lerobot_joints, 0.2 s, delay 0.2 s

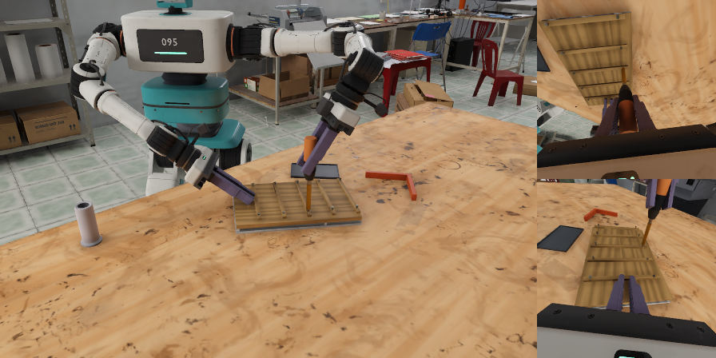R joints 80 -10 -111 55 -34 27 -66, 465 290 40, -4 81 -58, 100 5 0, 12. L joints 108 71 -110 70 -55 81 104, 504 435 158, 15 -46 -87, 95 32 0, 30. Torso joints 292. Base. Camera 1405 475 580, -88 -12 -45, -14 99 0
{"right_j1.pos": 79.8, "right_j2.pos": -10.1, "right_j3.pos": -110.7, "right_j4.pos": 54.7, "right_j5.pos": -34.3, "right_j6.pos": 27.4, "right_j7.pos": -65.9, "right_grip.pos": 9, "left_j1.pos": 107.6, "left_j2.pos": 70.5, "left_j3.pos": -110.2, "left_j4.pos": 69.9, "left_j5.pos": -55.0, "left_j6.pos": 81.1, "left_j7.pos": 104.2, "left_grip.pos": 24, "t1.pos": 291.7, "forward.pos": 0.0, "left.pos": 0.0, "turn_left.pos": 0.0}

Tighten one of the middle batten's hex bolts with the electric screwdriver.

{"right_j1.pos": 79.3, "right_j2.pos": -11.2, "right_j3.pos": -112.0, "right_j4.pos": 53.0, "right_j5.pos": -34.8, "right_j6.pos": 28.2, "right_j7.pos": -65.6, "right_grip.pos": 9, "left_j1.pos": 107.2, "left_j2.pos": 70.7, "left_j3.pos": -110.2, "left_j4.pos": 69.7, "left_j5.pos": -54.7, "left_j6.pos": 80.8, "left_j7.pos": 103.6, "left_grip.pos": 0, "t1.pos": 290.8, "forward.pos": 0.0, "left.pos": 0.0, "turn_left.pos": 0.0}
